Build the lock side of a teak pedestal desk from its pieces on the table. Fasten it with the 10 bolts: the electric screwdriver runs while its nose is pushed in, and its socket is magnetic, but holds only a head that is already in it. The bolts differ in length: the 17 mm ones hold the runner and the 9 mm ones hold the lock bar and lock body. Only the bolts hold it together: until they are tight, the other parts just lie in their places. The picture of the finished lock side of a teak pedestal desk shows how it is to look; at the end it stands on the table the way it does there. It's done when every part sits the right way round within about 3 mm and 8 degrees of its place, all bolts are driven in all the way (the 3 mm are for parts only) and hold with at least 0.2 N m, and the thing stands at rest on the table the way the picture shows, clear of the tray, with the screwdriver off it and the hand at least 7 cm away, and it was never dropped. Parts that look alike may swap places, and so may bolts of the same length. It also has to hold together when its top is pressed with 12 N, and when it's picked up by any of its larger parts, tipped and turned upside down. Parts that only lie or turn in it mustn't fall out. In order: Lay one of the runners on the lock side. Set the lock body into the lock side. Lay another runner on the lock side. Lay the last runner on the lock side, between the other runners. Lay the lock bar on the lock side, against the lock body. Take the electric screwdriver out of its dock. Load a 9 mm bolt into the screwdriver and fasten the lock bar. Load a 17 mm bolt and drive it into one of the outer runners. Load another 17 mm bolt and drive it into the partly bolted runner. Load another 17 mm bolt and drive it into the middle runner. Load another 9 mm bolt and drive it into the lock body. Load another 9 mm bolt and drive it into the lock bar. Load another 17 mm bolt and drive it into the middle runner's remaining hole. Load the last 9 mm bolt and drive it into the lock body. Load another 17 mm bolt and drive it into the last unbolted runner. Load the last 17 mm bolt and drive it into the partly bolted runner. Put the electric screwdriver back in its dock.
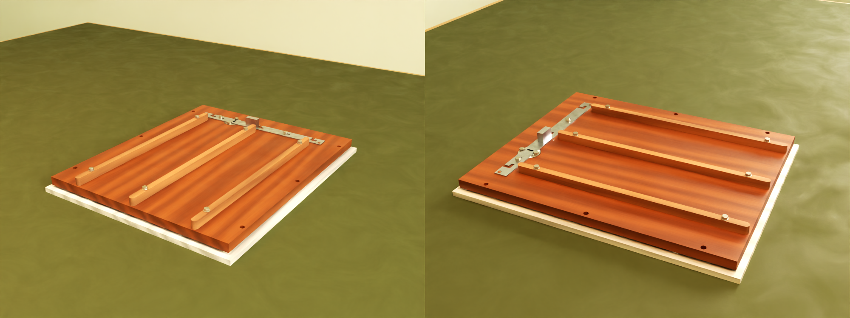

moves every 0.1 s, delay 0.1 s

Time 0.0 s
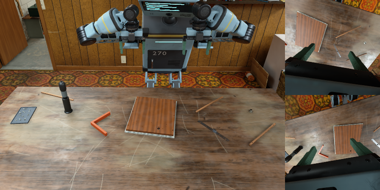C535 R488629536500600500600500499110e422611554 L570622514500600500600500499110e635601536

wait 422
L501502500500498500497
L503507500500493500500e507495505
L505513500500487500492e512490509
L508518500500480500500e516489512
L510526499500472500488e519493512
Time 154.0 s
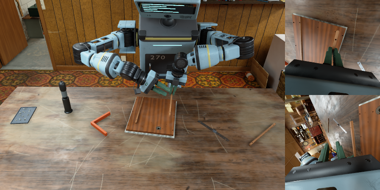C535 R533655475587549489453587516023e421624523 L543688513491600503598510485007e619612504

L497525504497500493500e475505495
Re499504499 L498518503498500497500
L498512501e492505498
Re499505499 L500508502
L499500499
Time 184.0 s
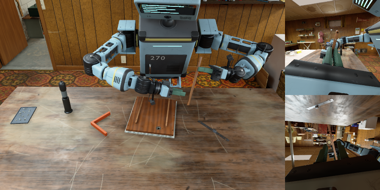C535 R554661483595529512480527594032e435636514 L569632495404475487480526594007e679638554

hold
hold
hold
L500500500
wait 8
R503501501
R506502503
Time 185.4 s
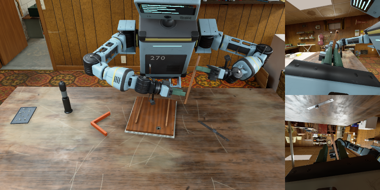C535 R554661483595528512480527594032e435636513 L568631496405473488480527594007e678639553

R511502504
R513502504499500499500
R512502504
R509502503500500500500
R505502501
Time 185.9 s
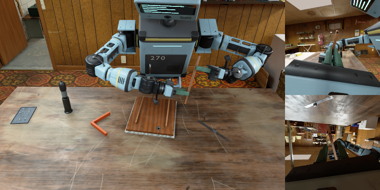C535 R560662485595528512480528594032e439637512 L568631496405473488480527594007e678639553

R502501500
hold
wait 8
R500500500500500500468
hold
hold
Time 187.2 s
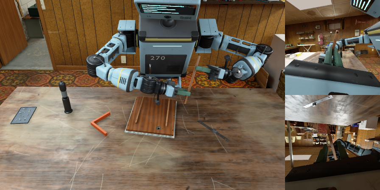C535 R561663485595528512480527594025e440637511 L568631496405473488480527594007e678639553

hold
hold
L500500500499499500500
hold
hold
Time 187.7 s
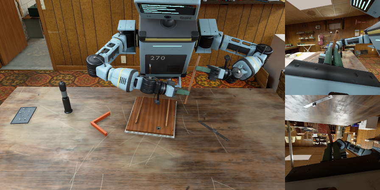C535 R561663485595528512480528594007e440637511 L568631496405473487480527594007e678639554

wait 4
L500500499500500500515
L500500499500500500514
L500500500
hold
hold
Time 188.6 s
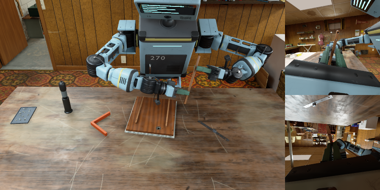C535 R561663485595528512480527594007e440637511 L568631496405473487480527594021e678639553

L504501501
L509504502
L515505502
L520506502
L519506502
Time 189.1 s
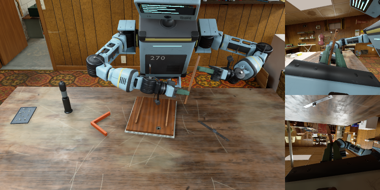C535 R561663485595528512480527594007e440637511 L574633497405473487480527594021e680638558

L516504502
L509502501
L503501500
hold
hold
L500500500
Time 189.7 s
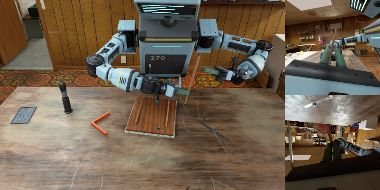C535 R561663485595528512480527594007e440637511 L579635497405473487480527594021e681636561

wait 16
R499502500499499501500 L500502499499500499500
R497503500497499503500 L501504497499500496504
R493505500495498506500 L501507494498500492500
R489508500493498508500 L502511492497499489500
R485512500490496511500 L503515490496499485500
R482515500487494515500 L503517488496499482500
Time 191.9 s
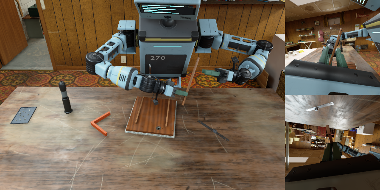C535 R557666485592538512474534591007e438629511 L579639494402485488483533593025e681635560

R480515500486494516500 L503518487495500481500
R481515500488494515500 L504519487495500480500
R480515500488492516500 L504519487495501480500e498489491
R479515500488491517500 L505518488495501480504
R478515500488491517500 L505518488495502480500
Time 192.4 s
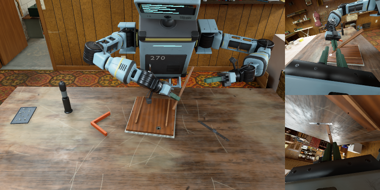C535 R547674485575566510451544575007e439614512 L581649487403520488498545589026e680630556

R477515500489490517500 L505519488495502480500
R478513499490489517500 L506518488496502480500
R479513500491489516500 L506518488496503480500
R478514501491489516500 L507518488496504480500
R477515501491489517500 L507518488496504480500
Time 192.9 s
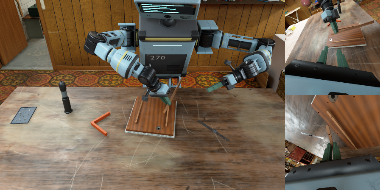C535 R534682485549587507425538555007e444603512 L585659481416554490521549585029e677627547

R477515500492488517500 L507518488496505480500e490489481
R477514500494487517500e517485499 L507518488497505481505
R477512500495487517500 L507517487498505481500
R479510499495488516500e511497497 L507517487498506481497
R481514500496489514500 L508518488498506480500
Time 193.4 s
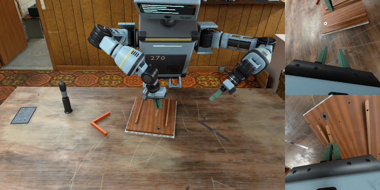C535 R522689485518598503406517531007e451597511 L589669474440580493546541579033e670621536

R483516500497490513500 L508517488498506480500
R488515500498493510500e509506495 L508515487499507481500
R492514500499496506500 L508516488500507481500
R496512500 L508516488500507481500
R499509500 L508515488500507481503
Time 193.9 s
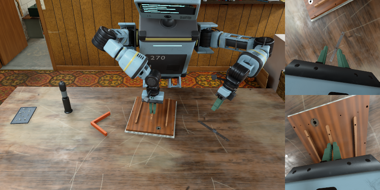C535 R515697485500600500401500517007e455600509 L594678467472596497567522571031e659617524

R501504500500500500500 L508512489500507483500
R501502501 L507510491501506485500
L506508494501504489500
L503505496500503493500
L501503498500501496500
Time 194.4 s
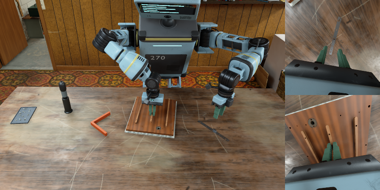C535 R515699485500600500401500517007e455601509 L597684462499600500578501563034e650616517

L500501499
hold
hold
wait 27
R500502500
R500504500
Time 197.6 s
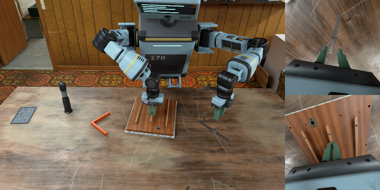C535 R515699486500600500401500517007e455601509 L597684462501600500578500563034e650616517

R500507499500499500500e498509498
R500509499 Le499496500
R500508500e497512498
R501505500 Le500498500
Re496509499
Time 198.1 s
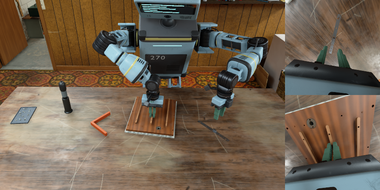C535 R515703486500600501401500516007e455606508 L597685462500600500578499563034e649616517

hold
hold
hold
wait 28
R500501500
R500502500
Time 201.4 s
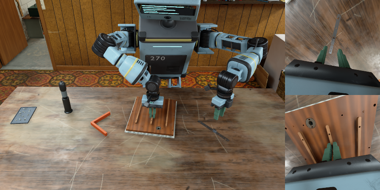C535 R515703485500600500401500516007e454607507 L597684462501600500578500563034e649615517

R500502499
R500502499
R500503500
hold
hold
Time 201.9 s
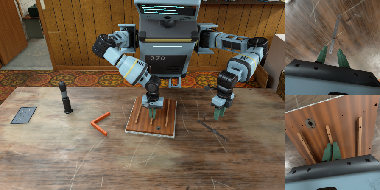C535 R515704485500600500401500516007e454608507 L597684462501600500578500563034e649615517

hold
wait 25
R500502500501500500514
R500502500501500500512
R500500500500500500500
hold
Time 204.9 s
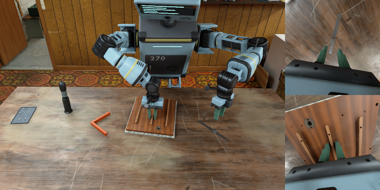C535 R515705485500600501401500516019e454608507 L597684462501600500578499563034e649615517

hold
hold
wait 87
L501504500
L501509501
L501518501
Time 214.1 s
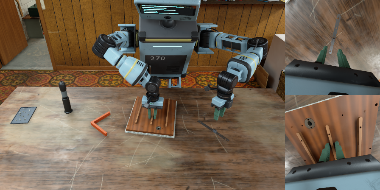C535 R515705485500600501401500516019e454608507 L598686462501600500578499563034e650616517

L501525500
L501531500
L501534499
L501531500
L501524501e497508498
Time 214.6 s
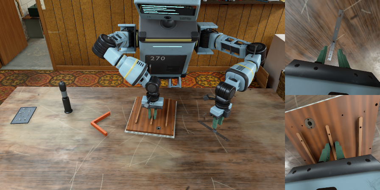C535 R515705485500600501401500516019e454608507 L598702462501600500578499563034e648624515

L501518501
L501515500
R500501500 L501512500
L500506499
L500502500
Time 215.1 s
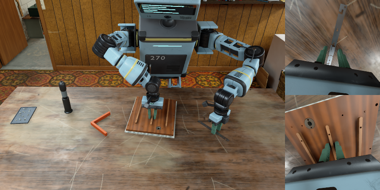C535 R515705485500600501401500516019e454608507 L599709462501600500578499563034e647627515

hold
hold
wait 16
L500500500500500500466
hold
hold
